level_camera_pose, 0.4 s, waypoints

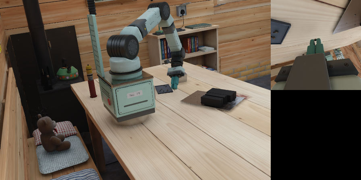R 168 568 1615, -24 76 -61, 80 -19 -56, 6. Camera 622, -4 33 94, 99 11 0
R542642654476576439580481444006

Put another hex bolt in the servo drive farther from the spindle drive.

R549641643471588462539475412000
